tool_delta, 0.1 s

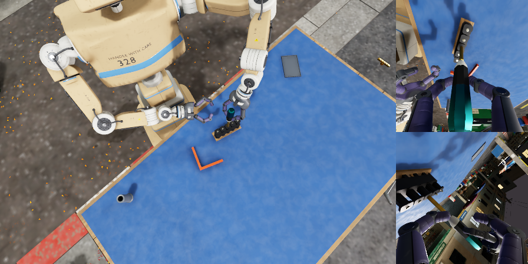R 28 956 387, 98 18 12, 5 -74 67, 40, tips 0 -29 130, 0 28 131. L 103 898 332, -25 93 -28, 75 1 -66, 23, tips 0 18 145, 0 -21 145. Base. Camera 1136, -5 96 28, 100 5 0

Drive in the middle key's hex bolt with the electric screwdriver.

R500500500500500500499i500500500 L505500508500501500485t500476489i500537481
